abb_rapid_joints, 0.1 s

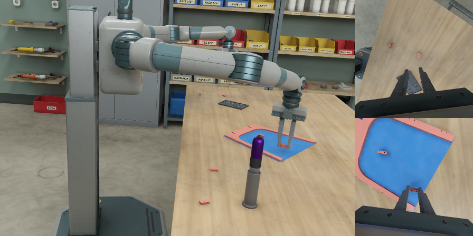R joints 91 35 -107 77 -85 74 -15, 708 -264 37, 0 0 -100, 84 -55 0, 28. L joints 81 60 -74 69 -89 95 -53, 654 538 130, -1 -14 -99, 89 45 -7, 34. Torso joints 633. Base. Camera 55 -1655 632, 14 93 -33, 99 -13 6
T_ROB_R: MoveAbsJ [91.4,34.6,-107.2,77.3,-85.3,74.2,-14.9], vmax, fine, tool0;
T_ROB_R: g_MoveTo 28.4;
T_ROB_L: MoveAbsJ [81.2,59.6,-74.5,69.2,-89.0,94.9,-53.1], vmax, fine, tool0;
T_ROB_L: g_MoveTo 34.5;
Set_torso [633.0];
Set_base [0.0,0.0,0.0];

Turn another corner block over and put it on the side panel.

T_ROB_R: g_MoveTo 0.3;
T_ROB_L: MoveAbsJ [82.2,59.0,-76.5,67.0,-95.5,94.4,-60.4], vmax, fine, tool0;
